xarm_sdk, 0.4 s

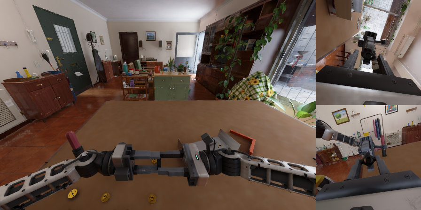R 340 -15 187, 0 100 0, 100 0 -1, 43. L 340 2 187, 0 -100 0, 0 0 100, 56. Base. Head -1 27. Camera 131 -1 499, 89 -1 -46, -1 -100 0
right.set_servo_cartesian([340.2, -15.3, 187.1, -65.3, -89.6, -24.8])
right.set_gripper_position(330)
left.set_servo_cartesian([340.3, 2.3, 187.5, 89.9, 0.2, -0.3])
left.set_gripper_position(436)
base.move(0.0, 0.0, 0.0)
head.move(-0.6, 27.5)

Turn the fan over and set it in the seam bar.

right.set_servo_cartesian([341.7, -29.9, 187.3, -204.6, -89.6, 114.5])
right.set_gripper_position(286)
left.set_servo_cartesian([340.5, 18.6, 186.1, 90.7, -0.3, -0.3])
